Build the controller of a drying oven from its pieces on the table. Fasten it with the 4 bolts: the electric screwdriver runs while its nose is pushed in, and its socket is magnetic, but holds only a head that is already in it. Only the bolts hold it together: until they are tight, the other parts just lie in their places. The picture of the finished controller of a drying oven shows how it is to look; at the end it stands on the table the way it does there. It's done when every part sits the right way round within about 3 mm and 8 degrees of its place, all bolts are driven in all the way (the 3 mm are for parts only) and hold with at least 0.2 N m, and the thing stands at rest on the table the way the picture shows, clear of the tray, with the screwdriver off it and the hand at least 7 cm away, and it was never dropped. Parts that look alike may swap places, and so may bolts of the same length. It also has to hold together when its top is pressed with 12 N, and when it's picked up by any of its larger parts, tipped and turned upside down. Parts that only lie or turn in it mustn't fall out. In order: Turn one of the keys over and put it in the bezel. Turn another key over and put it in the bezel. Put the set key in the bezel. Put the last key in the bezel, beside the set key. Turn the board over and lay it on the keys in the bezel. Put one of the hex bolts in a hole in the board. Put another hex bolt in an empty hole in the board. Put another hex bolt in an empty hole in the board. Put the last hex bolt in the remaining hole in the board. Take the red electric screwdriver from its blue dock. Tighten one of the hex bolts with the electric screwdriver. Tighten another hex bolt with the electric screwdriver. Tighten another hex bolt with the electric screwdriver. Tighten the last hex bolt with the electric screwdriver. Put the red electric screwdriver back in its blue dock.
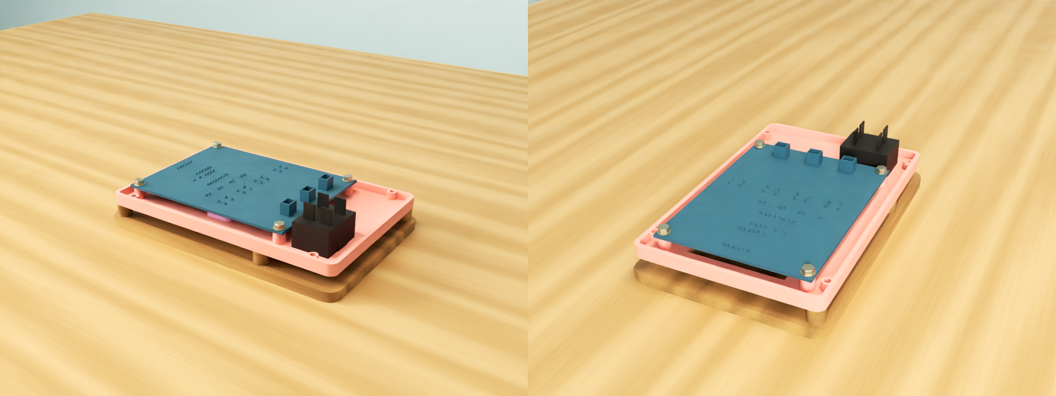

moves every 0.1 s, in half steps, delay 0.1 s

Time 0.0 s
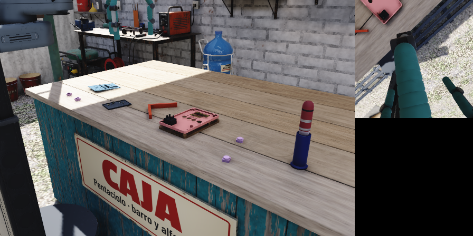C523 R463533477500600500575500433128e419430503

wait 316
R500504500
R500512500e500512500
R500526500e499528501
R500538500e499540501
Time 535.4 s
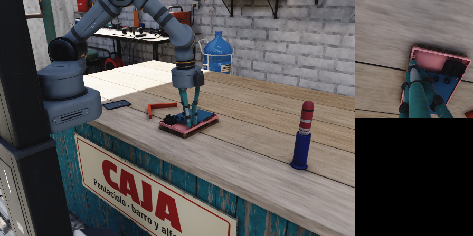C523 R510613499508600497403507479017e458503507

hold
hold
hold
hold
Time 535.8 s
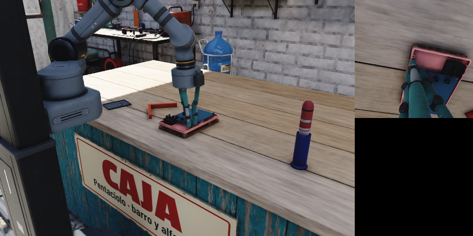C523 R510613499508600497403507479017e458503507

hold
hold
hold
hold
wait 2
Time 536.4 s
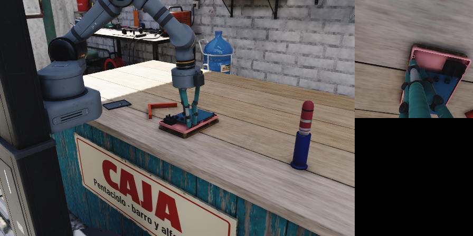C523 R510613499508600497403507479017e458503507

hold
hold
hold
hold
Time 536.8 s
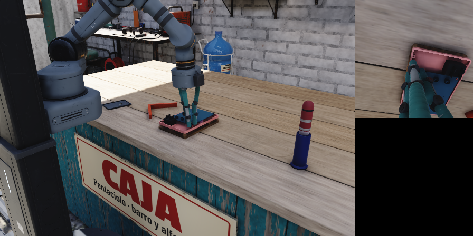C523 R510613499508600497403507479017e458503507

hold
hold
hold
hold
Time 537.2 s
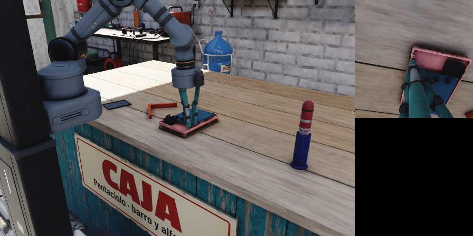C523 R510613499508600497403507479017e458503507

hold
hold
hold
hold
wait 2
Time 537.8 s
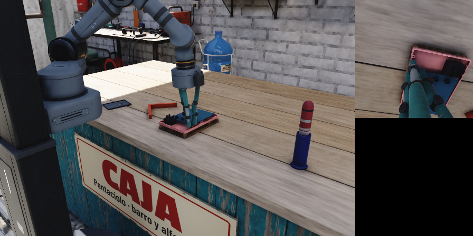C523 R510613499507600497403507479017e458503507

hold
hold
hold
hold
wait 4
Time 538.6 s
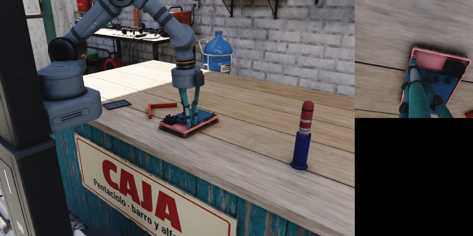C523 R510613499507600497403507479017e458503507

hold
hold
hold
hold
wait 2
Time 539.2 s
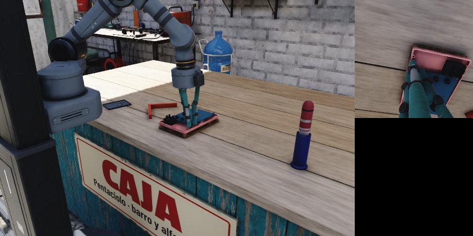C523 R510613499508600497403507479017e458503507

hold
hold
hold
hold
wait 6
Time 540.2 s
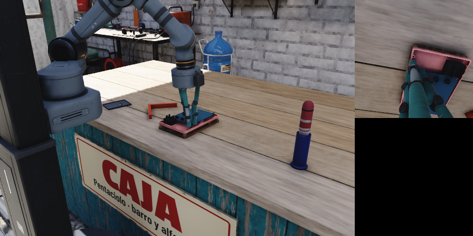C523 R510613499507600497403507479017e458503507

hold
hold
hold
hold
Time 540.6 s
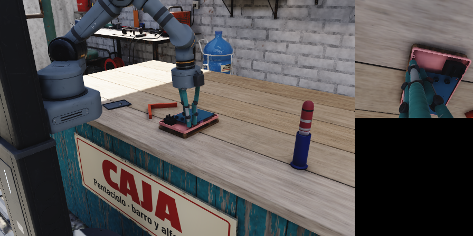C523 R510613499508600497403507479017e458503507

hold
hold
hold
hold
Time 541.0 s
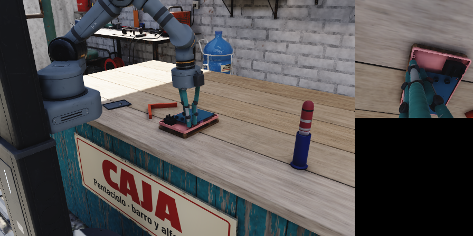C523 R510613499508600497403507479017e458503507

hold
hold
hold
hold
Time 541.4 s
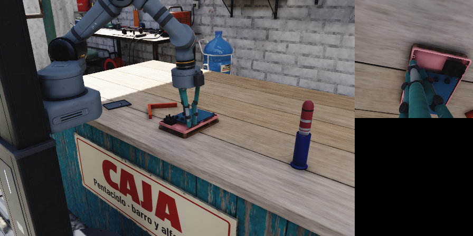C523 R510613499508600497403507479017e458503507

hold
hold
hold
hold
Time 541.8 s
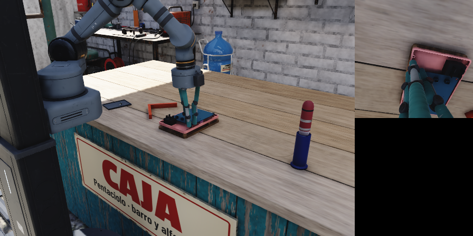C523 R510613499508600497403507479017e458503507

hold
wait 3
R500498500
R500492500
R496488501500500503500
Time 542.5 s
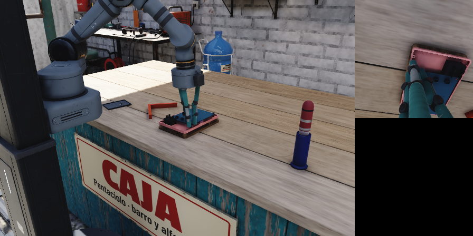C523 R510613499508600497403507479017e458503507

R493484504501500504500
R489486508503500506500
R482494513504500510500
R483504511504500510500
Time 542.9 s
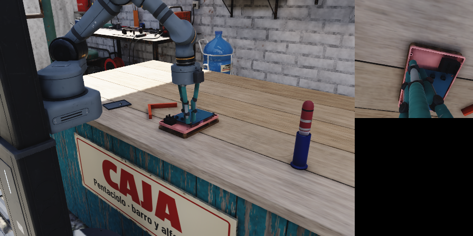C523 R508610500505600498402505479017e457501507

R492508506
R499508501500500503500
R500506500
hold
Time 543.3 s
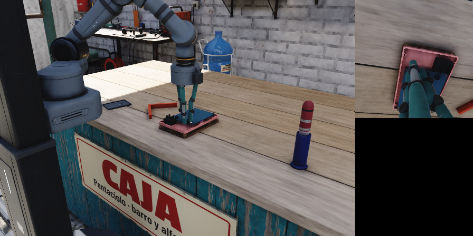C523 R506611502500600500402500479017e459502508

R500502500
hold
R500502500
R501502499
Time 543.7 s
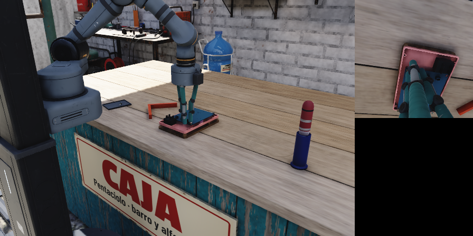C523 R506611502500600500402500479017e459502508

R503502497
R503502494
R503502494
hold
